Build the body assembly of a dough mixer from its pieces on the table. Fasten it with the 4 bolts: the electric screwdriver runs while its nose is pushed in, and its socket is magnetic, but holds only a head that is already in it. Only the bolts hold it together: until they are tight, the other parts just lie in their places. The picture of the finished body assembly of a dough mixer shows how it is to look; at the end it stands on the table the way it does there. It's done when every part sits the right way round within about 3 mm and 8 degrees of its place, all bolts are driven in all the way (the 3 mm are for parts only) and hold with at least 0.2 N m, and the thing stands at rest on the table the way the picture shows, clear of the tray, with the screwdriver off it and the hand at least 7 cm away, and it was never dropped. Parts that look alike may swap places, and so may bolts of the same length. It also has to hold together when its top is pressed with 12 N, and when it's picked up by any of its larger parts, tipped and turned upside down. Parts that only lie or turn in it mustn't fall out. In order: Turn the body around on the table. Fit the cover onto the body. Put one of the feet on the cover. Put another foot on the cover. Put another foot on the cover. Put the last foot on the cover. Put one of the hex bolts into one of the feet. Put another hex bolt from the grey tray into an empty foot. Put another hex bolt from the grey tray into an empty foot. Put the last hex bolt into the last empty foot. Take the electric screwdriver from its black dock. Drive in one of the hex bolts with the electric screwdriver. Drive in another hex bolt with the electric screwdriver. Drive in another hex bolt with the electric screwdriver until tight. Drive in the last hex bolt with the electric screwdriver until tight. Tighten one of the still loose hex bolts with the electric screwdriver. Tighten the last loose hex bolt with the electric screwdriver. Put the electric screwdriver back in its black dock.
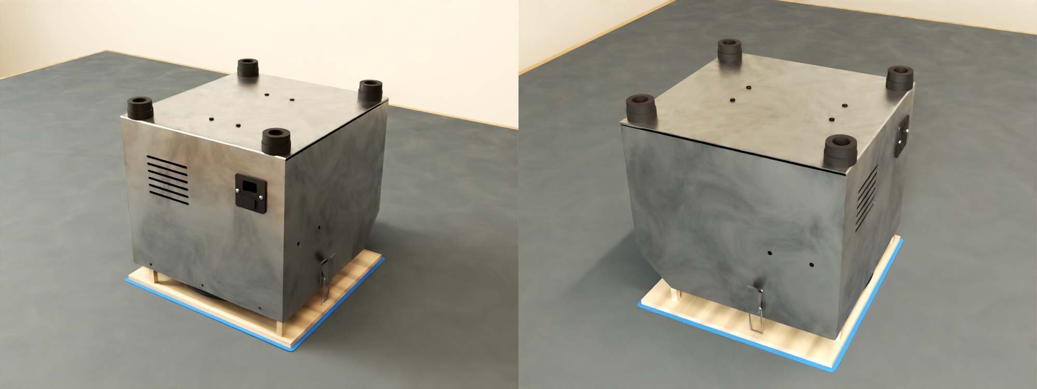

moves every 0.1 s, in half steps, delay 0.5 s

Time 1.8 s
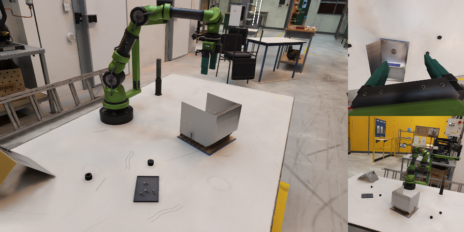C527 R538569508500600500546500589094e460514515

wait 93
R500500500500500500488
R505504498500504500500
R512510492500508500466
R526526482500514500500
R541542473500522500460
R550558464500526500464
R555564457501526498466
R554560454501524498500
R550550455499518497494
R538538463499512497500
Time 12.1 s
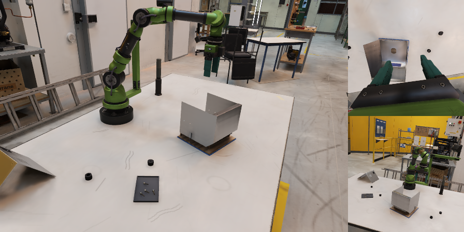C527 R542573505500600500553500585068e463516514

R524524477
R511512489500504500500
R504504495500502500500
R501500498
hold
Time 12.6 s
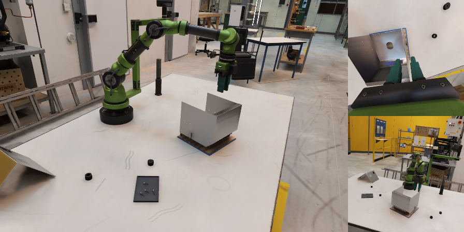C527 R555588494500600500569500572026e478526510

hold
hold
hold
hold
hold
hold
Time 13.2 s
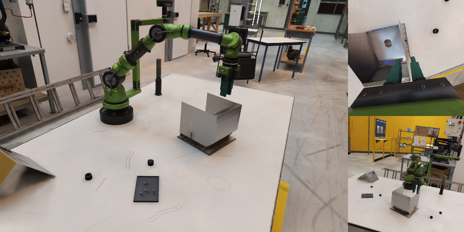C527 R558590492500600500571500570026e481530508

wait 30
R500506500
R500518500
R500536500
R500552500
R499558502
R499560502
R500558500
R500552500
R500542500
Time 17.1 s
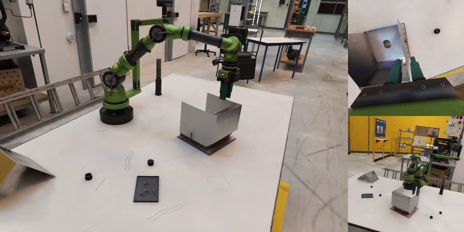C527 R558597492500600500571500571026e482530508

R500528500
R500514500
hold
hold
R500500500500500500474
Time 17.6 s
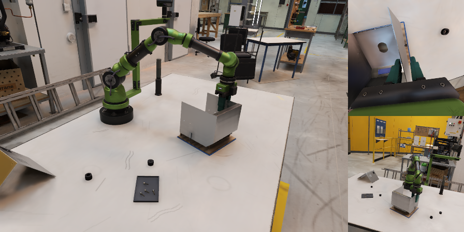C527 R557611492500600500571500570026e484533507

hold
hold
hold
hold
hold
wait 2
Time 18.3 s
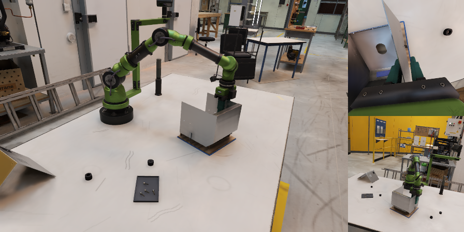C527 R557613492500600500571500570019e484533507

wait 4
R500498500
R500496500
R500490500
R500484500
R494478504501494498500
R488476508501484498500
R480474512497474501500
R473480513494468504500
R469488518494464504500
R468494517497462503500
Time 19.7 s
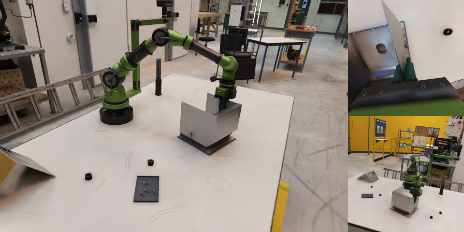C527 R557613492500600500571500571005e484532507

R466494515497462503500
R465494514494464504500
R463494512494464504500
R465494508495462502500
R466494506495462502500
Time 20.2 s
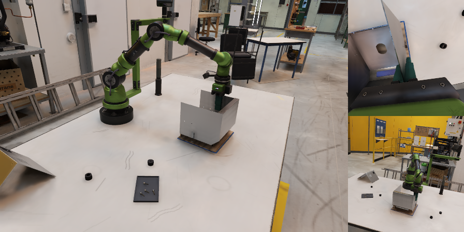C527 R551610496502600502548497587005e477526507

R464494505493464502500
R463494503493464502500
R463492501494462500500
R464492499496462500500
R465494497494464500500
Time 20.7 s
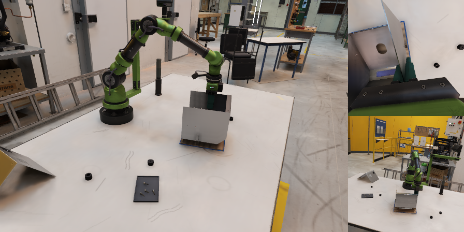C527 R543610500501600503518496598005e471522507

R465494495491464501500
R466494493491464501500
R465494491494464500500
R466494489494464498500
R469494486493464497500
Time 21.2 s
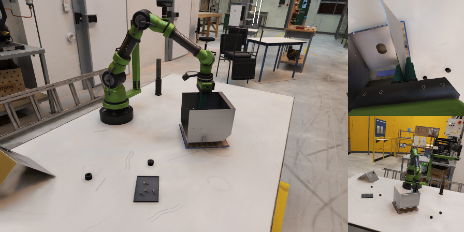C527 R532610501500600504479496598005e462516507

R471492487493462497500
R470492484494462498500
R471492480494464498500
R474494479493464497500
R476494478493464495500
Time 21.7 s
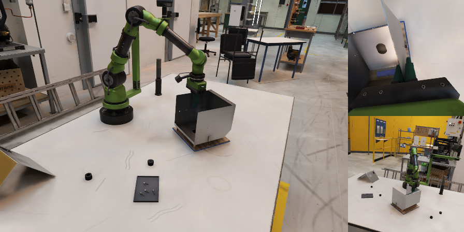C527 R523610499499600503449497586005e457514507

R479496481495466496500
R483498483495472496500
R488502487496480494500
R495504492496490494500
R500506496498496495500
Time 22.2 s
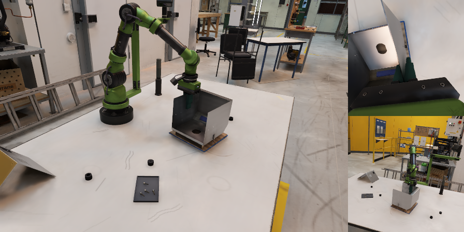C527 R515610495499600501420498560005e450511507

R501504496
R501502498
hold
hold
R503496499
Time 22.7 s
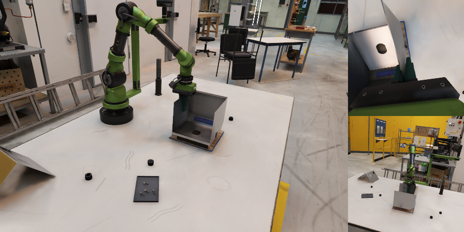C527 R511611492499600500410499543005e449511507

hold
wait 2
R501502498502498501519
hold
hold
R502502501
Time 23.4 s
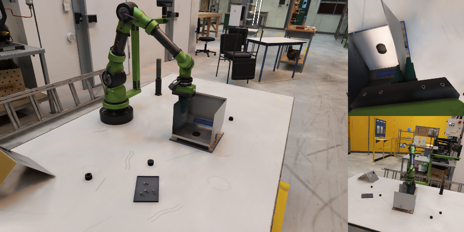C527 R511613491500600500410500543005e449511506

hold
hold
hold
hold
hold
hold
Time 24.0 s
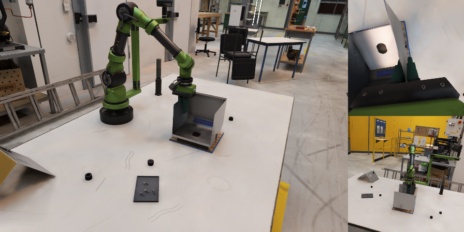C527 R511613491500600500409500542024e449511506

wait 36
R500496500
R500490500
R500478500
R500466500
R500456500
R500452500
R500452500
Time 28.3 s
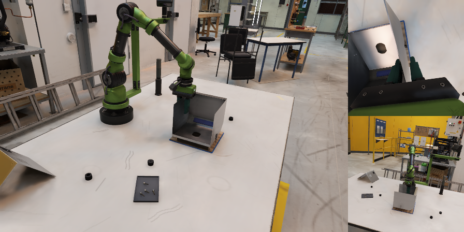C527 R511613491500600501409499542024e449511506

R500452500
R498448493498506499500
R498446484497512497500
R491452462495526492500
R484460436492542488504
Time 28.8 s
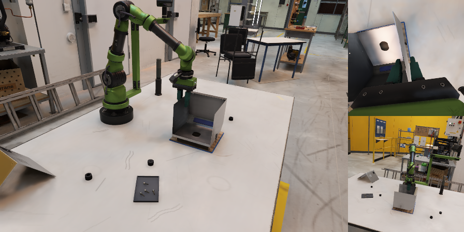C527 R511602491500600501409499542024e444509509

R477474416489554483500
R472488406489560479500
R468498404492562477500
R467504408494562476500
R467508412495562474500
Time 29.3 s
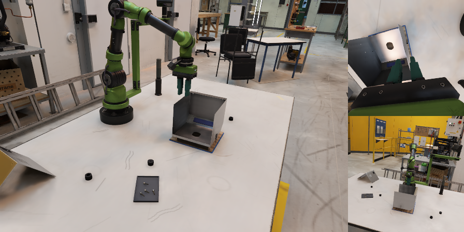C527 R510590487503600498414503551024e439508512

R467510414497562473500
R466510416499562474500
R464510420502560473500
R466510422504560474503
R464512426506560472500
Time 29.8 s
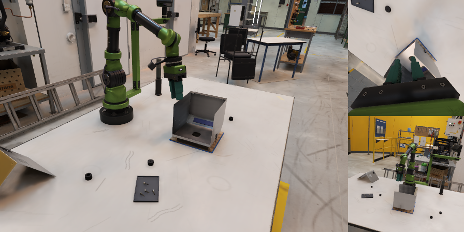C527 R503587463517597485455521587028e432507515

R463512430506560472500
R460510431508562473500
R461510435511560472495
R460512437513560473496
R459512439514560475500
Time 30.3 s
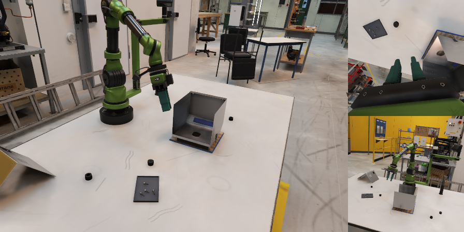C527 R493590439529591471522523595028e432507512

R457512440516560476506
R456512442516560476500
R456514447517560479500
R456514449518562481500
R453514450520562482500
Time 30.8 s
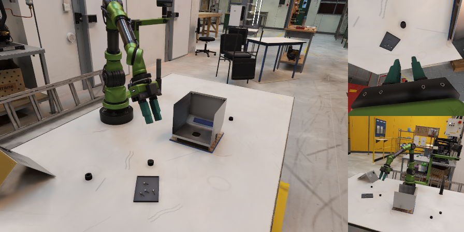C527 R482593421533587462573502568031e434508505

R452514452519562484500
R451514455518564488500
R452514458516564491500
R449514459516564493500
R449514461515566495500
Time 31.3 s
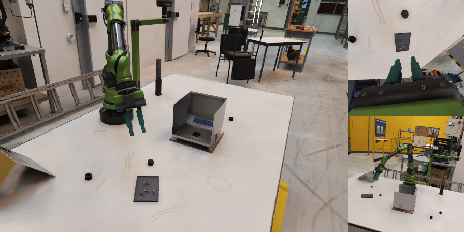C527 R471596408528587459595479522027e437510498

R447514460513566499504
R448512463512566502500
R446512466510566506500
R445512470507566509500
R444512472504566512497
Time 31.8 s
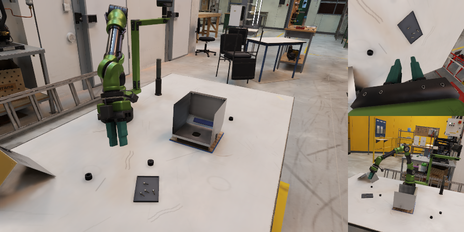C527 R457601395512592462585470456027e445516486

R444510474501566515500e534550457
R445510477497564518500
R442510478495562524500
R443508480492562527500
R444506483487560529500
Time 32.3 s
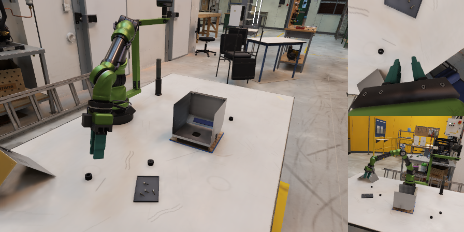C527 R444604386489595470548479415031e454524477

R444506485483556532500
R443504487482552536500
R442504488479550539500
R443504491473546541500
R446502494471542542500
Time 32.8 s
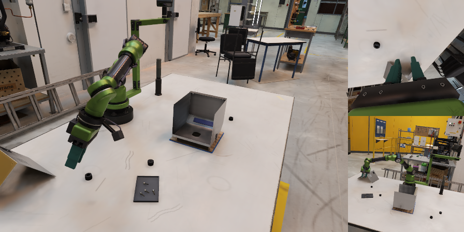C527 R427606380454588485490479403028e464545463

R448502495468538543500
R450504496468532543500
R460504499473524537500
R474500501482514525500
R487500501491506513500
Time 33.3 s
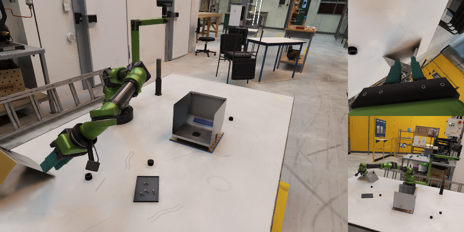C527 R412607377423564499460451422028e466566454

R494500500495502507500
hold
R500500500
hold
hold
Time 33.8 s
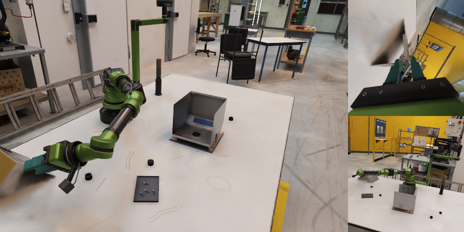C527 R402608376408539506464424445028e463579450

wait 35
R496502499502504501500
R490506498503506503500
R477512498504508506500
R461518500503510508500
R449520504
R444520506
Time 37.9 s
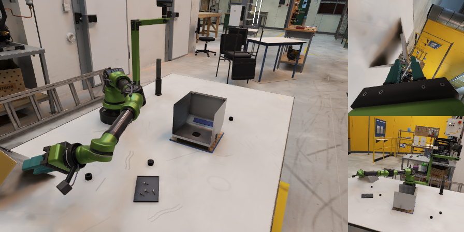C527 R401608376407536507466422447028e463580450

R446518507500500500500
R450516507
R457514505
R464514503500500500500
R471512504
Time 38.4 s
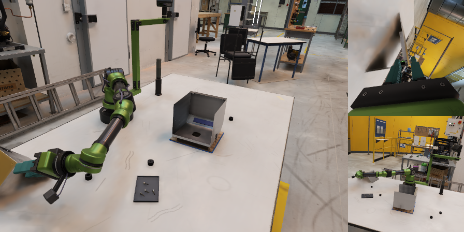C527 R393611376406531514466422447028e454585446

R473510504
R479506505
R486504503
R494502500
hold
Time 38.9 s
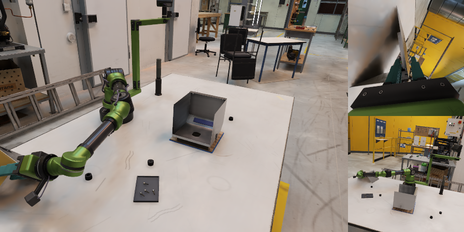C527 R380616378406531514466422447028e452587445

hold
R500500500500500500472
hold
hold
hold
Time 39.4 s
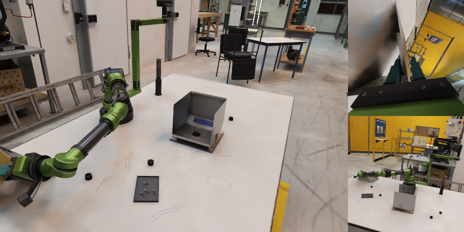C527 R376617379406531514466422447028e451587444

hold
hold
hold
hold
hold
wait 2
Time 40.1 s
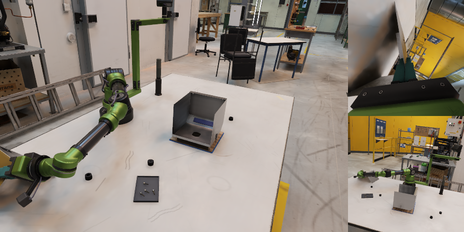C527 R376617379406531514466422447005e451587444

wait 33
R501500503
R502496505495500502500
R505488508489500506500
R509476516480502512500
R512466524472502517500
R514458529469504520500
R516460532466504521500
R519462533466502521500
R521466534469502520500
R523470535469502520500
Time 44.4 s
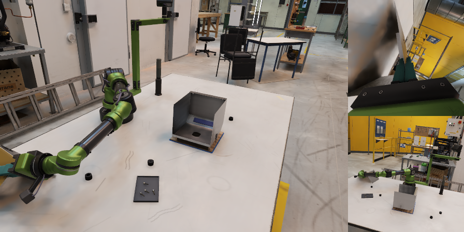C527 R377615380405529511469418451005e456586446

R523472535469502520500
R522470532471502519500
R518464524474500518500
R516452502483494515500
R511440476493488512500
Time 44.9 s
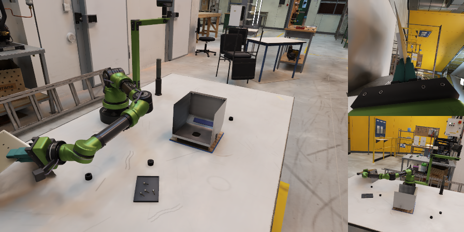C527 R382605389401513505486403479005e474589457

R510430452497480507500e499494497
R511428438499474508500
R517428429501470509500
R519430428502470507500
R523430430500470504500
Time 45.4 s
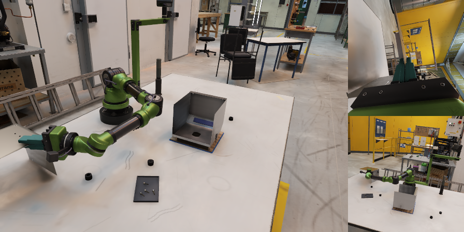C527 R387596394400501501499400500006e480592462

R527432431500468504500
R530432432500468506500
R537432433500468506500
R542432435500466506500
R547434439499464504500
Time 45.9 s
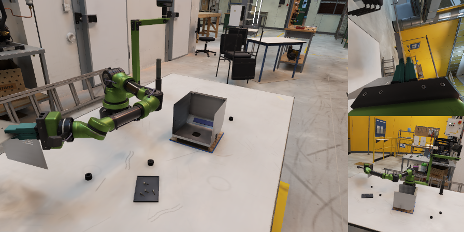C527 R390580378402500479500400501006e480586461

R552436443499466504500
R557434447498466506500
R560434450496464505500
R564438456497462503500
R568440464499464504500
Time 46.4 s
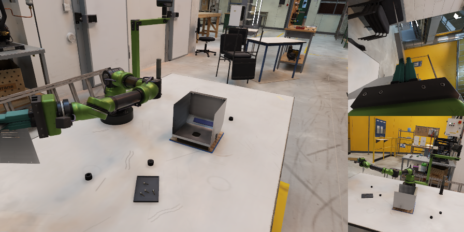C527 R399563360413499450500400500006e478574461

R569442471496466505500
R571444478496466505500
R573448483497466503500
R574452492495466502500
R576456497495466502500
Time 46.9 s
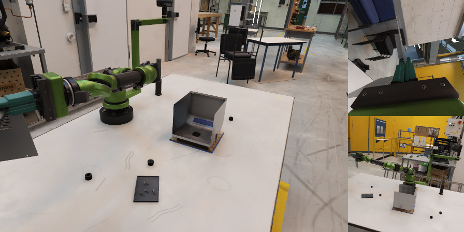C527 R416546346437500422500400500006e475556464

R573460505497466503500
R572460508495468502500
R573468515496468500500
R575474522496466500500
R574478531496466500500
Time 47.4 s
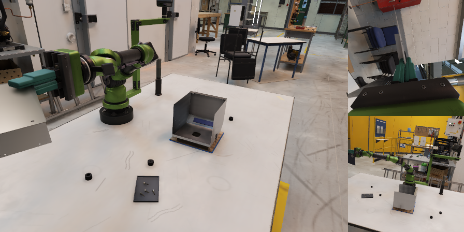C527 R436534341466500406500400500006e470540472

R572484534496466500500
R572490541496466500500e471468532
R571494544494466500500
R569502548496466499500
R565504553496466499500
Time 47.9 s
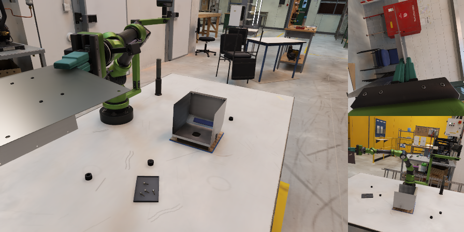C527 R456526346498501400500400499006e460524482

R561508558496466499500
R562514562494466498500
R560520566494466498500
R558524567496466499500
R554528570497466497500e493492519
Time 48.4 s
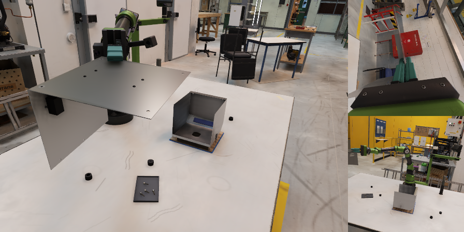C527 R475526358530501405500400499006e448515491

R553530574497468497500
R550534577497468497500
R543536577497466497500
R539538577497466497500
R537540576498468495500
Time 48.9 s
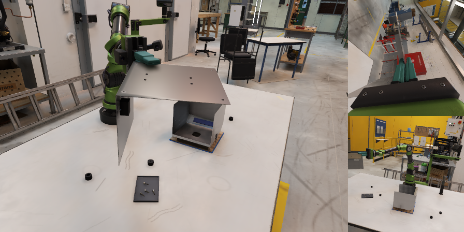C527 R491532376560501420501400499006e443512497

R533542577498468495500
R530544578498468495500
R527546579498468495500
R523546580500468496500
R517548579500468496500
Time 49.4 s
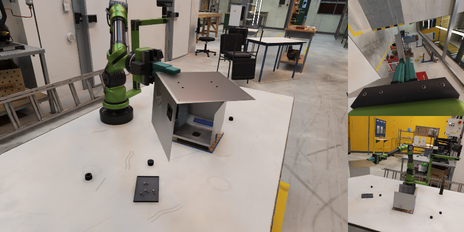C527 R502542395580501440501400499006e440510500

R514550580500468496500
R510552579500468496500
R508550580500466496500
R503552581500466496500
R499554581500468494500e526520465
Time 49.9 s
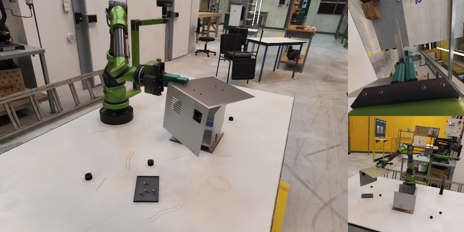C527 R510555417595501468501400499006e440511498

R495556580502468494500
R492558576501468496500
R490554571501468496500
R487550566501470496500
R489536550501478496500
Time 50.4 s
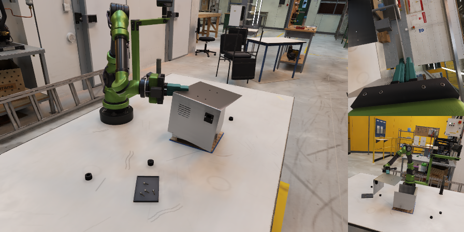C527 R512569440600501500501400500006e443513493

R492524531502486494500
R496510516
hold
R500496500500500496500
R500496500500498494500
